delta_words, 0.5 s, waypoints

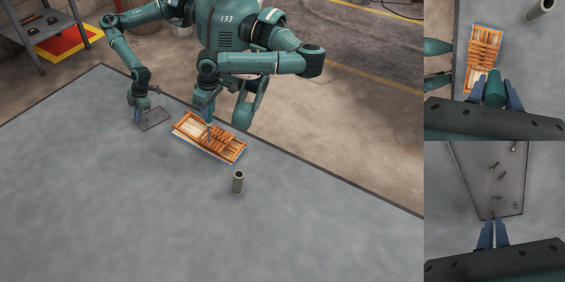R -328 913 909, -23 95 -21, 68 0 -73, 7. L -11 716 743, 1 100 0, -56 1 -83, 34. Base. Camera 1704, 0 76 65, 100 0 0

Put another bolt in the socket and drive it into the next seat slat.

R down 15 near 1 tipaway 0 open 1 L left 1 down 16 away 1 tipaway 0 close 34 B499500500
